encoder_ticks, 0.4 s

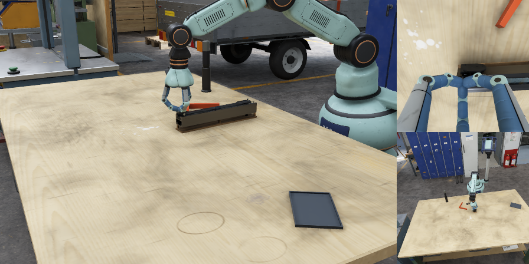R joints 12 43 62 3 64 -164, 602 -133 64, 1 1 -100, -87 50 -1, 0, tips 0 -8 132, 7 4 132, -6 3 131. Torso joints 155. Base. Camera 1170 1116 489, -43 -84 -34, -89 46 -1
2189,2533,2757,2082,2775,188,0,0,-8,132,7,4,132,-6,3,131,155,0,0,2048

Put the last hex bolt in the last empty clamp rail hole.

2189,2538,2754,2082,2772,187,0,0,-6,130,4,3,130,-3,2,130,155,0,0,2048
